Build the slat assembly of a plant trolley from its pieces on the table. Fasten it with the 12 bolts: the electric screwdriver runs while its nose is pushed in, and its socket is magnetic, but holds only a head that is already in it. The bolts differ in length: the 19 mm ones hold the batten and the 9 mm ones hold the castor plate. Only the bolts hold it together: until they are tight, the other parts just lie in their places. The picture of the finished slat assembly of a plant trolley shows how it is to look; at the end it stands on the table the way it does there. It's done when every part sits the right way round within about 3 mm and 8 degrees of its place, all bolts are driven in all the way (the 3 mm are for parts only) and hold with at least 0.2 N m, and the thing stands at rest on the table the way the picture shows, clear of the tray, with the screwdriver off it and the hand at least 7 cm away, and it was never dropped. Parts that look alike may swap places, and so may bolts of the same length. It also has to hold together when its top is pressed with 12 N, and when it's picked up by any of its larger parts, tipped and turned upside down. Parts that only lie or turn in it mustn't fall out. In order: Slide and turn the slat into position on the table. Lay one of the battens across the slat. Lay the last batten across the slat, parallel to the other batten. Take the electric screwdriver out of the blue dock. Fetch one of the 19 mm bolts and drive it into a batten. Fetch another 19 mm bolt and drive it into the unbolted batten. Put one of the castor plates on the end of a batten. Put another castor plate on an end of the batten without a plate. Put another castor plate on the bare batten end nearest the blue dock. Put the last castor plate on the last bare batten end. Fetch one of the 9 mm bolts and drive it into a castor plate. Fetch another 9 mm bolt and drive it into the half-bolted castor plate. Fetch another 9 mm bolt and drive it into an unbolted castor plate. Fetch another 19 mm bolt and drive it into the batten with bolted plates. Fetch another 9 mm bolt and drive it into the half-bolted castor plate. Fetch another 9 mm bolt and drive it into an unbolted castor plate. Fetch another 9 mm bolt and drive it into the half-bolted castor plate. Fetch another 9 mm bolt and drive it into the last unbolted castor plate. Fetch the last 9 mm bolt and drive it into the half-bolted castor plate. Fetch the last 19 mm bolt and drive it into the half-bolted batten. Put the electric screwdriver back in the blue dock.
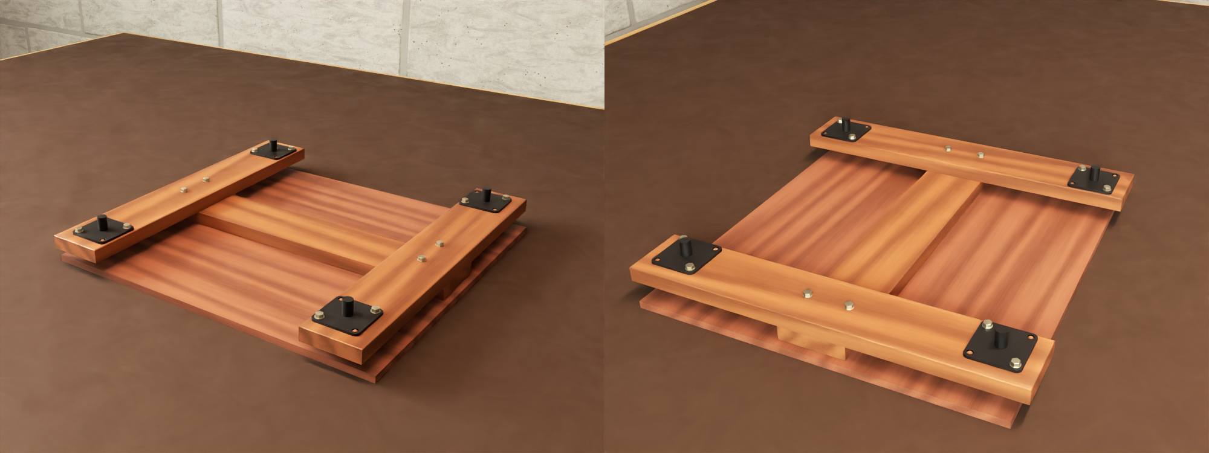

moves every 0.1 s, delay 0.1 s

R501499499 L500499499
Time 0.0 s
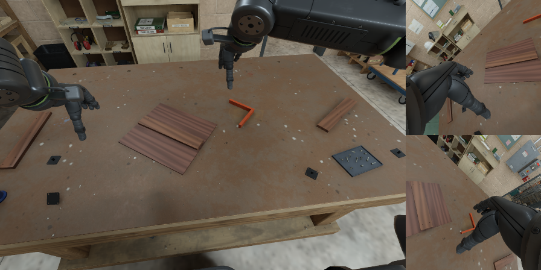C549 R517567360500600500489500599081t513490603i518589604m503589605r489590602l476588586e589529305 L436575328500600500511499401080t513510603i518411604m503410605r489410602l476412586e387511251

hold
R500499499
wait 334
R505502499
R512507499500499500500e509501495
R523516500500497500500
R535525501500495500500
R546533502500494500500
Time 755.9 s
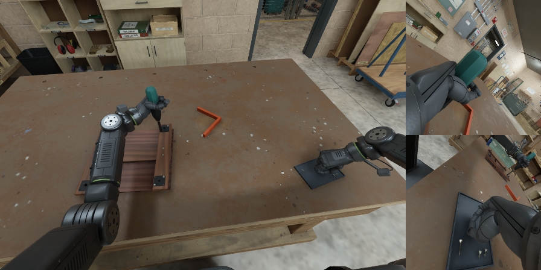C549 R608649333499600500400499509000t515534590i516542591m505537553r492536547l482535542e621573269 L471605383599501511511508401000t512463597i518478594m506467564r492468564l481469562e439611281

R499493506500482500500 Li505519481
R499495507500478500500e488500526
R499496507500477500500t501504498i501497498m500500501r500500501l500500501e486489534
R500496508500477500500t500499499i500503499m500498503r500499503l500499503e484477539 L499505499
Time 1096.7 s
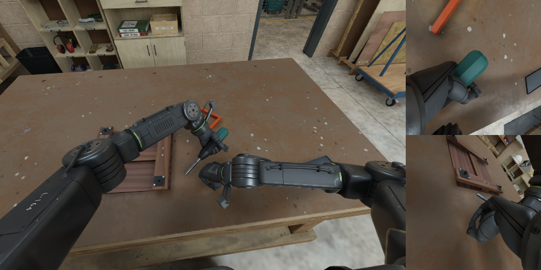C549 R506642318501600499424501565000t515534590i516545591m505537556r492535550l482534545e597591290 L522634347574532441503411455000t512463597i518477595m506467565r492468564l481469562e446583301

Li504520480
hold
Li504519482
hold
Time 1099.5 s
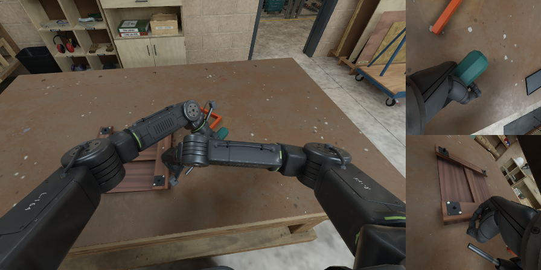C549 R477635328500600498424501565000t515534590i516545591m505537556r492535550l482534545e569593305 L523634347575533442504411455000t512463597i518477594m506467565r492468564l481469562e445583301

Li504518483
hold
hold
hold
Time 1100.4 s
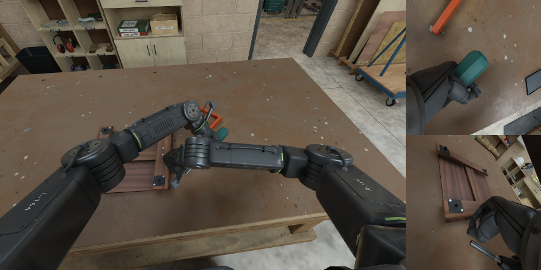C549 R478637327501600498424501565000t515534590i516545591m505537556r492535550l482534545e571594304 L523634347575533442504411455000t511463597i518477595m506467565r492468564l481469562e446583301

R519515493
R514509497
hold
R503500499 Li503517484
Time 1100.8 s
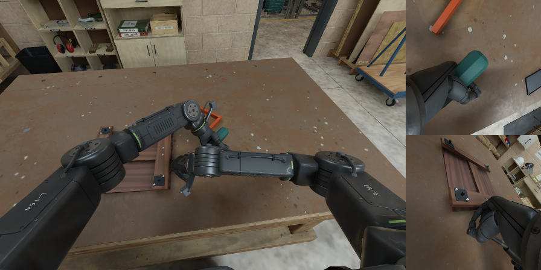C549 R484641324500600499424501565000t515534590i516545591m505537556r492535550l482534545e577596300 L523634347575533442504411455000t512463597i518477594m506467565r492468564l481469562e445583301

R501498499
R500498499
Li504518483
hold
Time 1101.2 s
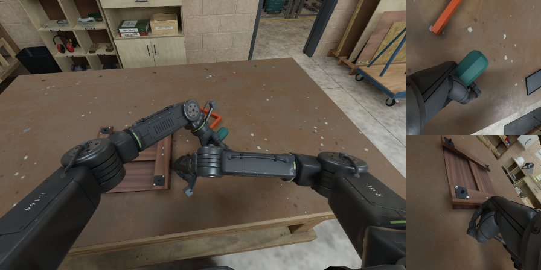C549 R485642324500600499424501565000t515534590i516545591m505537556r492535550l482534545e578596300 L523634347575533442504411455000t511462597i518477595m506467565r492468564l481469562e445583301

Rt501503499i501496498m500499501
R500499500t501507497i501493496
R500499501t501511494i502490493m500500499r499500499l500501499
R501498502m500500498r499500498e500496503
R502498502t501511493i502489493
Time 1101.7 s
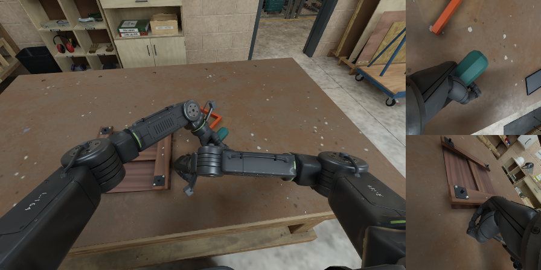C549 R485641325500600499424501565000t515534590i516545591m505537556r492535550l482534545e578595300 L523634347575533442504411455000t511463597i518477595m506467565r492468564l481469562e445583301

R502498502501501498500m500500498r500501498l500501499
R502498502504501497500
R501497502507500494500
R501497502510500492500m500501499r500500499l501500499
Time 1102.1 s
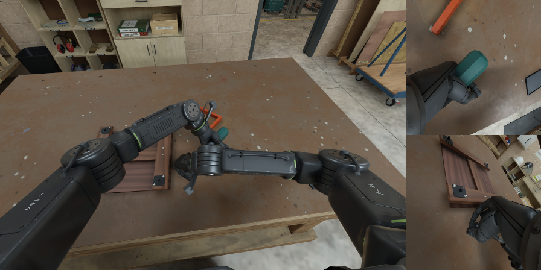C549 R486641326502600501424501565000t516534590i517545591m505537554r491536548l481535543e578594301 L523634347575533442504411455000t512463597i518477594m506467565r492468564l481469562e445583301

R501497502509500492500 Li503517484
R502498503507500494500
R503498503
R504498503 Li504518483
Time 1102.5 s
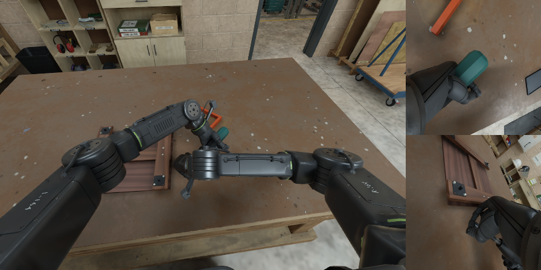C549 R486641327510599510424501565000t517534591i517545591m505538553r491536547l482535543e575594302 L523634347574533442504411455000t512462597i518477594m506467565r492468564l481469562e446583301

R504498503
R504498503
R503498503
R503499503
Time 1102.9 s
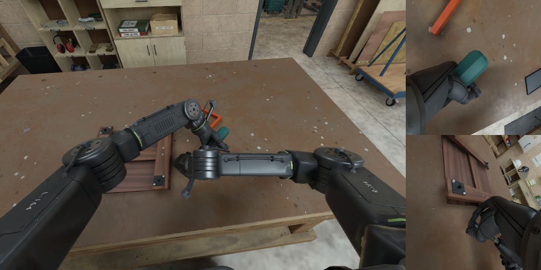C549 R487640327510599510424501565000t517534591i517545591m505538553r491536547l482535543e576594302 L523634347574533441503411454000t512463597i518477595m506467565r492468564l481469562e446583301

R503500502
hold
R502500501
hold
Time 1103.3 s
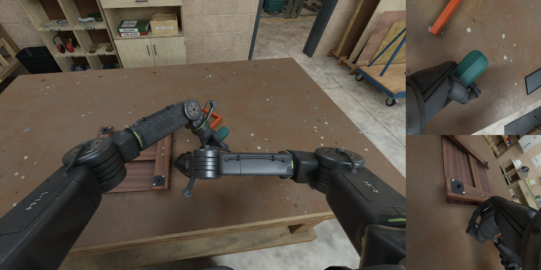C549 R487640328511599511424501565000t517535590i517545591m505538553r491536547l482535543e576594302 L523634347574533441503411454000t512463597i518477594m506467565r492468564l481469562e446583301

hold
Li503517484
hold
hold
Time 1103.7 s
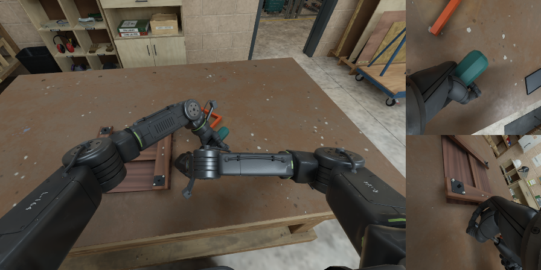C549 R487640328511599511424501565000t517535590i517545591m505538553r491536547l482535543e576594302 L523634347574533441503411454000t512463597i518477594m506467565r492468564l481469562e446583301

Li504518483
hold
R502498501
R502499501
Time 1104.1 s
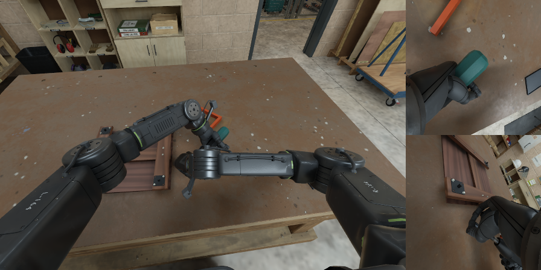C549 R487640328511599511424501565000t517535590i517545591m505538553r491536547l482535543e576594302 L523634347574533441503411454000t512463597i518477595m506467565r492468564l481469562e446583301

hold
R501500501
R499501499
R498501497499500501500t500507496i501493496
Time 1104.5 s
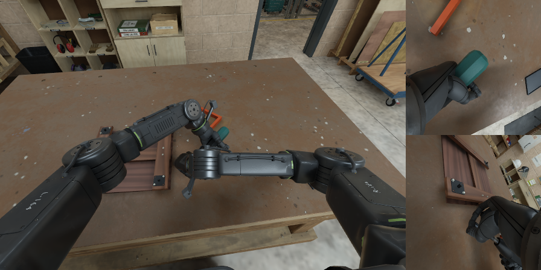C549 R487640328511599511424501565000t517535590i517545591m505538553r491536547l482535543e576594302 L523634347574533441503411454000t512463597i518477595m506467565r492468564l481469562e446583301

R497501496495500505500t500502499i500498499 Li504518483
R497501495491501508500t500499500i500501500
R496500494490501509500t499498500
R496497494492500507500t500498500i499502500
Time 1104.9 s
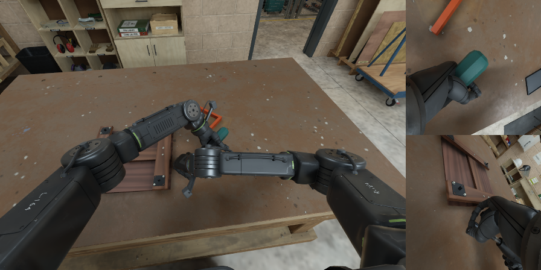C549 R486641326506600505424501565000t517534590i518545591m505538553r491536547l482535543e577594301 L523634347575533442503411454000t511463597i518477595m506467565r492468564l481469562e446583301

R497488496495500504500t500497500i499503500
R502481498497502502500t500495500i499505500m500499503r500500501l500499501
R513481499499509501500t499496500i499504500m500499506r500500503l500498505e511491500
R525485500500516500500t498497500i498503500m500498506r500499503l500499504 L497497499
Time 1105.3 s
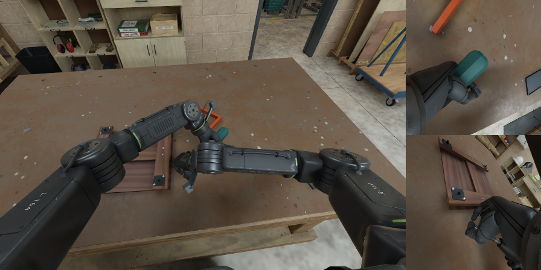C549 R486637325501600499425501566000t517530590i517549591m505537554r491536548l482535543e578594301 L523634347575533442504411455000t512463597i518477595m506467565r492468564l481469562e445583301

R535491500500521500500t498498500m500500506r500498505l500499503 L490494498503499500500
R539496500500524500500m500500504r500499503l501499502 L480489496506498498500
R541498500501525500500m500500502r500500503l501499503e526497488 L466482495510496496500i503517484e444499492
R540499500501525499500m500500502r500500502e525489493 L454476494513495494500
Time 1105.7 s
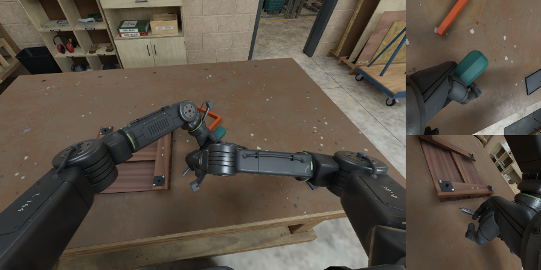C549 R496635326500600499441501581004t515528590i515551591m505536561r492534552l482533547e584593298 L519633346576534444503413452000t512463597i518477594m506467565r492468564l481469562e441584300

R540499500501526499500e523481498 L445471492515494492500
R540499500500526499500r500500501l500500501e522476500 L440470490516494491500i504518483
R541499499500526500500r500500501e521474500 L437469489517494491500
R541499499499526501500e521469501 L436469488517494491500
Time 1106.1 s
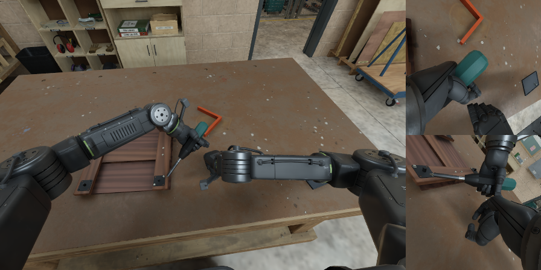C549 R509635326500600499466501594004t515527590i515551591m505536562r492534554l482532550e592589296 L503624345582535455500421438000t511463597i518477595m506467565r492468564l481469562e419583295

R542499500498525502500e521468499 L435471487517494491500
R542499501497525504500r500499501e522471495 L435471486517495491500
R542499501497525505500e524475491 L434473486517495491500
R541499500497525506500e524478487 L434473486517494491500
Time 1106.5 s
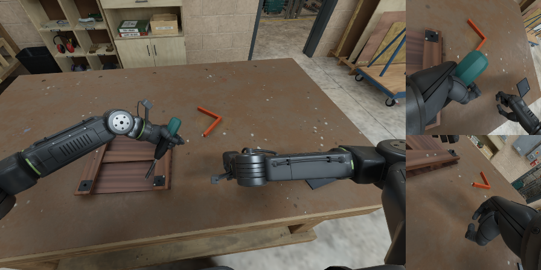C549 R522635326496600498492502600004t515527590i515551591m505536562r492534555l482532550e600579296 L484616342589533468497434425000t512463597i518477595m506467565r492468564l481469562e398581282

R541500500496525506500 L434474484517494491500
R541501500496524507500 L434476482517494491500i504518483
R541501501496524507500 L435478481517494491500
R541501500496524507500 L435480481517494491500
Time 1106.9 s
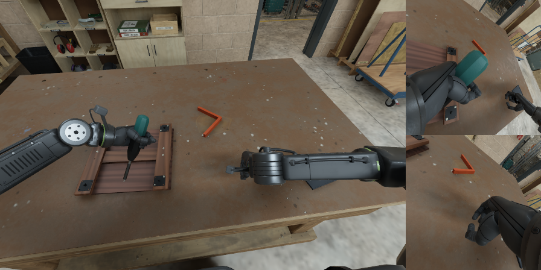C549 R535635327488599496519506598004t515527590i515551591m505536562r492534556l482532550e608574291 L463608339594529480497450414000t512463597i518477595m506467565r492468564l481469562e383579264

R540501500496524507500 L434482480517494491500
R540501501496524507500 L433484480517494492500
R540502501495525506500 L434485478517494492500
R541502502495525505500 L435486477517494492500
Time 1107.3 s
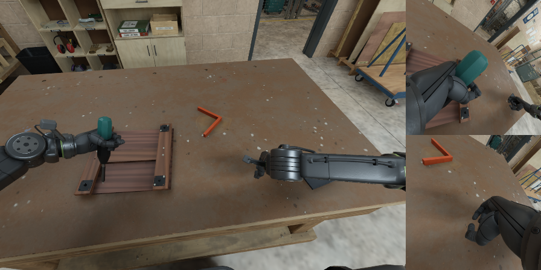C549 R547636327479598496543513589004t515527590i515551591m505536562r492534556l482532550e615571282 L443602334597522491499467406000t512462597i518477595m506467565r492468564l481469562e376576246

R542502503494524504500 L436489476518494491500e495496457
R543501502493524504500e513486483 L436491476518494491500e500506460
R543501502492524504500 L435493475518494491500
R543501501492524504500 L434494474517494491500i503517484e512531465
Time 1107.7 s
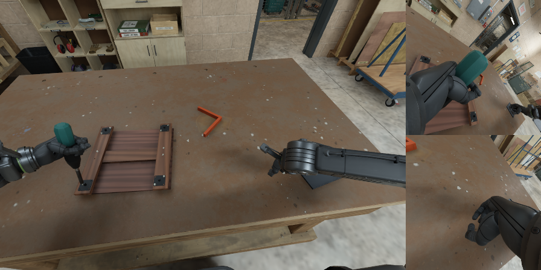C549 R560636328473596496564522574004t515527590i515551591m505536562r492534556l482532550e619568276 L423598327599513501503485401000t512463597i518477594m506467565r492468564l481469562e373573232

R543502501492524504500 L436496473516494491500e517541470
R543502500492524503500 L442498475514494492500e521545477
R542503500492524503500 L454499479511495494500e519539487
R541503500493524502500 L468500485508497495500i504518483
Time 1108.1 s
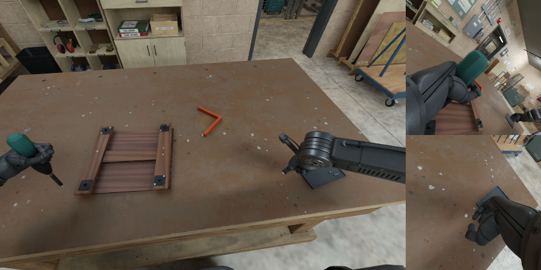C549 R573637328467594495579530553004t515527590i515551591m505536562r492534556l482532550e623564271 L403597321599504509509501400000t511463597i518477594m506467565r492468564l481469562e377583222

R540504499493524499500 L482500491
R539504499494524496500
R538504499496524493500
R536503499497523491500e498494507
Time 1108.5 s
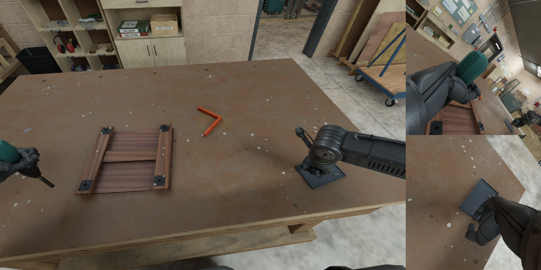C549 R585638328467594497590533528004t515527590i515551591m505536562r492534556l482532550e624562268 L397597318599499511512506401000t511463597i518477595m506467565r492468564l481469562e380590220

R535504500497522489500e496486514
R535504501497522488500e493479521 Le501503501
R536503501497522487500e491476524
R537502501497522486500e489477525
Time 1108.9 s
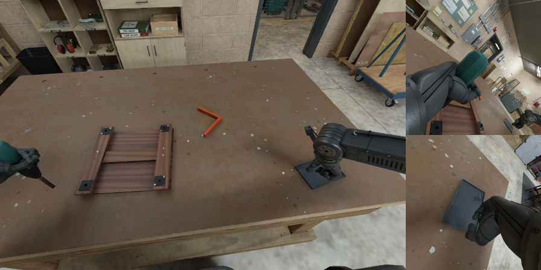C549 R596640329476597500597524504004t515527590i515551591m505536562r492534556l482532550e623559271 L397597318599499511511506401000t512463597i518477594m506467565r492468564l481469562e381591221

R538502500497522486500e488478525 Li504518484e500501501
R537503499498522486500e486482525
R534503500498521487500e486486524 Li504518483
R530502500498519489500 Li504520481
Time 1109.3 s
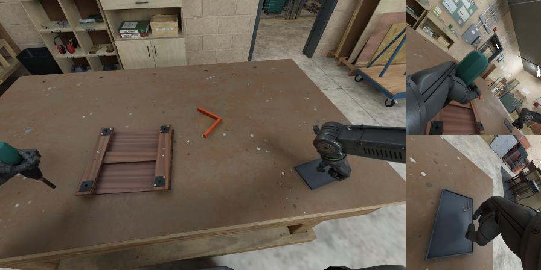C549 R608642329491600501597509480004t515527590i515551591m505536562r492534556l482532550e620553278 L397598318599499511511506401000t511462597i518476596m506467565r492468564l481469562e382592221

R521507500498514492500
R513511500499509495500
R507510500
R503506499
